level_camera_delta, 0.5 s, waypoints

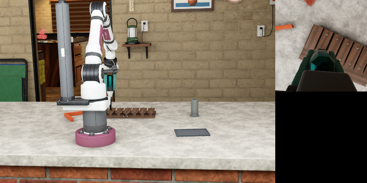R -157 334 1928, -7 95 29, 97 0 24, 33. Camera 487, 0 18 98, 100 2 0

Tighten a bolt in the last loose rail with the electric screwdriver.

R500506500500500500467
